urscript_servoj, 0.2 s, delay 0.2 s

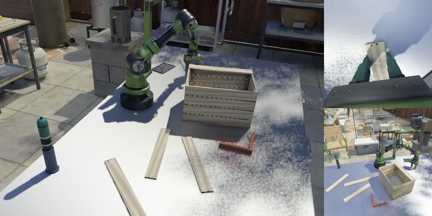R joints -39 49 42 94 -56 62 -39, 170 433 14, 0 0 -100, -88 -47 0, 41. Camera 542 -1176 745, -28 81 -51, 94 34 3
servoj([-0.6833, 0.8587, 0.7342, 1.6368, -0.9730, 1.0741, -0.6760])
rq_move(142)

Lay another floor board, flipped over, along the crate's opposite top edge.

servoj([-0.6785, 0.8455, 0.7405, 1.6347, -0.9663, 1.0897, -0.6892])
rq_move(169)
